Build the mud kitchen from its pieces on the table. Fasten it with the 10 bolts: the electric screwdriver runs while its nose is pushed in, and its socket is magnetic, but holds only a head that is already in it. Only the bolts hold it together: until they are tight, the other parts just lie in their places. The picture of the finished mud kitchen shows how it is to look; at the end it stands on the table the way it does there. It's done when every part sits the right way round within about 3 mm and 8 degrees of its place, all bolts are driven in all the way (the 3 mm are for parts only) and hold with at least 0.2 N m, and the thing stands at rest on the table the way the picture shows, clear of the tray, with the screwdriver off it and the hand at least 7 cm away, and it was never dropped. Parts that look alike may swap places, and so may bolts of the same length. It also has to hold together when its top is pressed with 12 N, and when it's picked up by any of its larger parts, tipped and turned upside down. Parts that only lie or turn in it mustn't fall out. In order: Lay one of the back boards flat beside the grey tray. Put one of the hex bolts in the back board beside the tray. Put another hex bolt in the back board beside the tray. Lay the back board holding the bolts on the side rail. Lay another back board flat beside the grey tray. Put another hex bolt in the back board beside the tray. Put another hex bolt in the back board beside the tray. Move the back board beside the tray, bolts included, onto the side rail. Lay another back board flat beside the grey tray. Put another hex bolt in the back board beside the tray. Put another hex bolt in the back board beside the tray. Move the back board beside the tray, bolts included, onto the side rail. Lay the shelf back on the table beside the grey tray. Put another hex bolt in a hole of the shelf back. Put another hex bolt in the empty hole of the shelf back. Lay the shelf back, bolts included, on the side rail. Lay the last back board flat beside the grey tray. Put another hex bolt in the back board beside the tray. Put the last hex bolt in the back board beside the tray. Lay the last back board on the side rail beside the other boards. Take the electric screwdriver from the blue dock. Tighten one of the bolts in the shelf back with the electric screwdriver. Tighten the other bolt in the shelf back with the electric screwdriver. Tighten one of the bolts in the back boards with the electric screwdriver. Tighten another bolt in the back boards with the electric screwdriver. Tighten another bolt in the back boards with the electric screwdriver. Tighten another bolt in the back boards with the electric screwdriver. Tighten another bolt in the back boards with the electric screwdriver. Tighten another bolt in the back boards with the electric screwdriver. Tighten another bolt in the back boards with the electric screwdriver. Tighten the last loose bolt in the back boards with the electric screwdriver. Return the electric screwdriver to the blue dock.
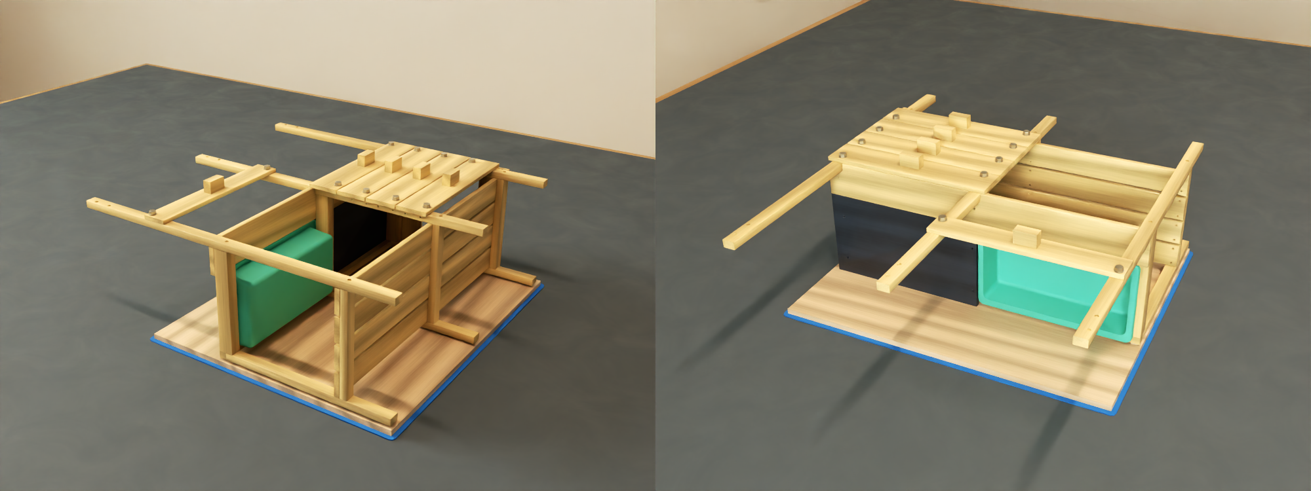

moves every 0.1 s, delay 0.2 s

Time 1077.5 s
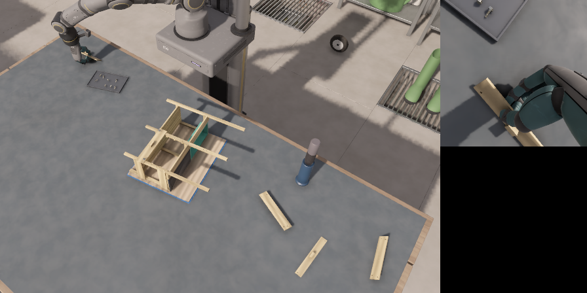C553 R358778577530570565472572437006t513531603i517550605m503549604e414686550

R500485501485500508500t500495501m500504501
R501485502484500508500t500494501i500505501m500502501
R500485502484500507500i500503500
R500485502484500507500t500495500i500504500m500502500
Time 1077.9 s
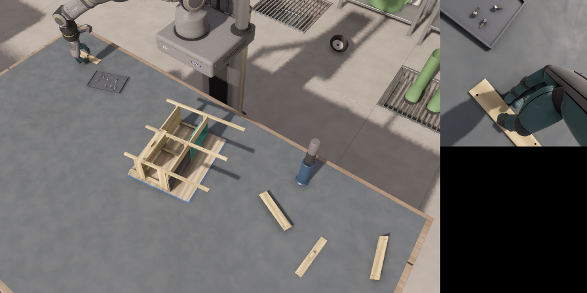C553 R357775576526578557468563429018t513525604i517555605m503558605e415679553

R500486501484500507500
R501489501487500506500
R501493501492500504500
hold
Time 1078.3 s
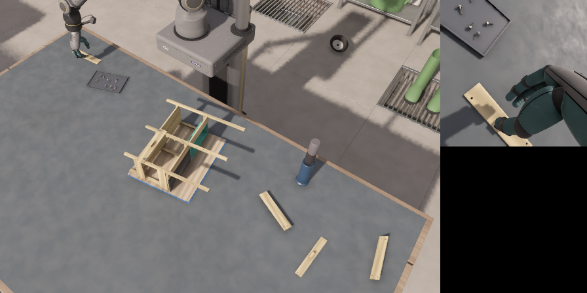C553 R357769576518591537463541417028t513519604i517559606m503560605e417670561

hold
hold
hold
hold
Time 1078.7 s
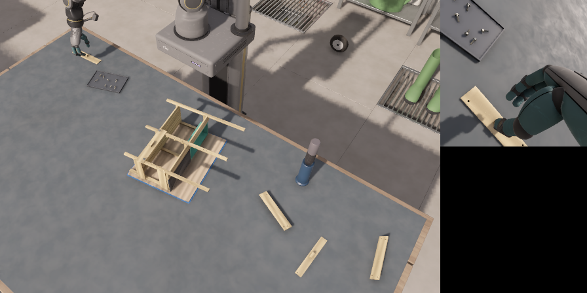C553 R357768576514594531461534414029t512518604i517560606m503560605e417668564

hold
hold
R500500499
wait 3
Rt500499500i500502500
Rt500494501i500508501m501494497
Rt500484502i498518501m501482483
Rt500476500i496523499m502477467
Rt501477498i496520497m501483466
